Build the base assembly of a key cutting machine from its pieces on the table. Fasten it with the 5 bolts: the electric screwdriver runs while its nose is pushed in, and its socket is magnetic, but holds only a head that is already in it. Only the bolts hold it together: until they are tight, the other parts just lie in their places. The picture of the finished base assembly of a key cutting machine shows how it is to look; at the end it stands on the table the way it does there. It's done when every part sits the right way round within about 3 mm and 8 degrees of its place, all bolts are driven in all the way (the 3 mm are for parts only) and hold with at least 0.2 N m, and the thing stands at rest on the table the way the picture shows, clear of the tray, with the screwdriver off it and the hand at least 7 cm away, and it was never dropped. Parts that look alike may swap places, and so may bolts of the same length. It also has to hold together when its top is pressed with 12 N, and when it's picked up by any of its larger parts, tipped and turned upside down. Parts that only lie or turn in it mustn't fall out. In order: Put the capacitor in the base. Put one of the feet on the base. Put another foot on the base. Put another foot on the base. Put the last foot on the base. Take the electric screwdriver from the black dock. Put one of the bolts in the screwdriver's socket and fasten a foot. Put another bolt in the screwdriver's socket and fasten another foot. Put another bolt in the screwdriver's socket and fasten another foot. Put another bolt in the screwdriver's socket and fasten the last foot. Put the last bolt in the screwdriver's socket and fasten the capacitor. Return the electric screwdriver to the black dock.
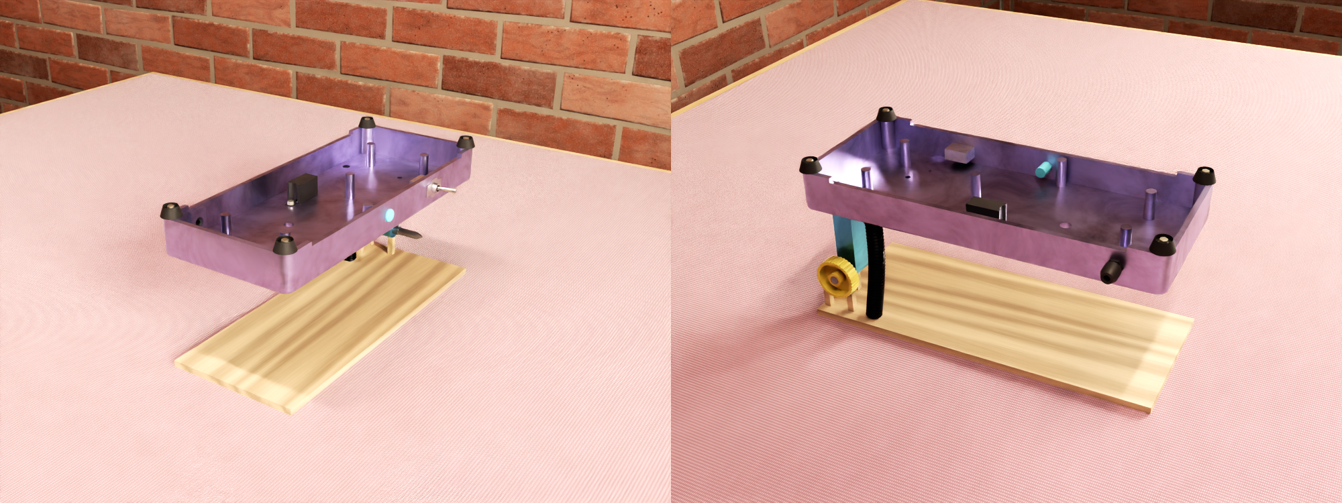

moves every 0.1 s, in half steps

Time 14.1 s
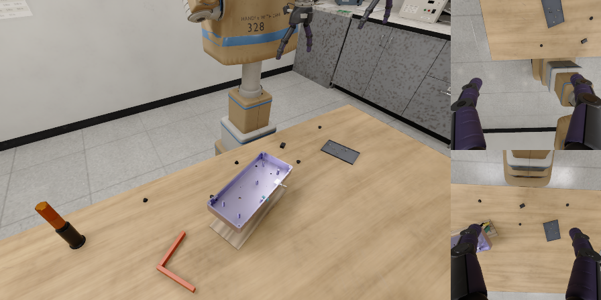C543 R562576466500600500587499550126t500426646i500574647e514498445 L645555495499600498413498451126t500575646i500426647e645486550

hold
hold
hold
hold
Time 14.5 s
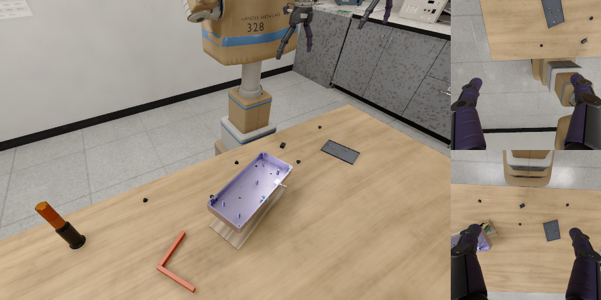C543 R562576466500600500587500550126t500426646i500574647e515498446 L646556496499600498413498451126t500575646i500426647e645486550

hold
hold
hold
hold
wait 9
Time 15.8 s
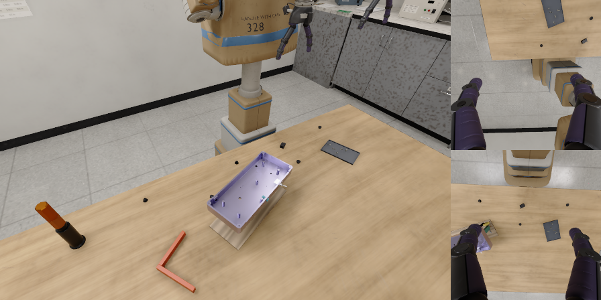C543 R562576466500600500587500550126t500426646i500574647e515498446 L645555496499600498413498451126t500575646i500426647e645486550

L494502498498494499500t500497501i500504502
L489508494497484501500t500493502i500510503e502502501
L483522488494464506500t500486504i500522505
L474538477489442509500t500476505i500538505e525526502
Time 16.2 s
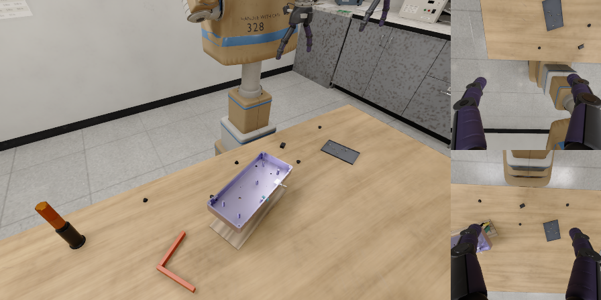C543 R562575466500600500587500550126t500426646i500574647e515498446 L644558494497600496420496440116t500568648i500435650e646487550

L469552471487428513500t500477503i500535502
L466558470486420517500t500476500i500537497
L464560467487414521500t500488498i500516496
L461560464488412524500t500509496i500486495
